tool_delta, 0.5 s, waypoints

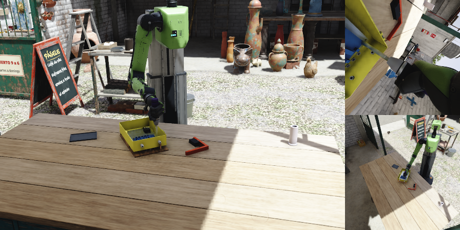R -129 640 1614, -38 14 -92, 92 11 -36, 0, tips 37 64 103, 20 35 73, 6 35 72, -9 30 67. Base. Camera 1590, -1 37 93, 100 3 0

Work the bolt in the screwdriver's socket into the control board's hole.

R499501503500500498500t497510493i502511483m500509481r499513485 B500500500
